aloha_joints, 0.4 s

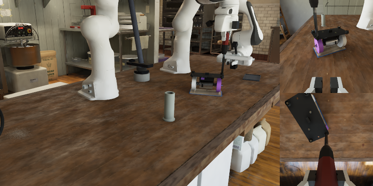R joints 22 14 25 110 -7 58 51, 479 76 280, 0 0 -100, 0 100 0, 27. L joints -18 23 3 143 73 83 14, 441 267 120, 0 -98 -18, -100 0 0, 11. Camera 974 -1153 396, -62 72 -30, 76 65 0
[-0.321, 0.398, 0.060, 2.500, 1.268, 1.441, 0.245, 0.14, 0.392, 0.242, 0.441, 1.918, -0.122, 1.013, 0.888, 0.34]

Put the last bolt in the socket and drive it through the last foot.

[-0.321, 0.398, 0.060, 2.500, 1.268, 1.442, 0.245, 0.14, 0.393, 0.235, 0.442, 1.931, -0.119, 1.003, 0.888, 0.00]
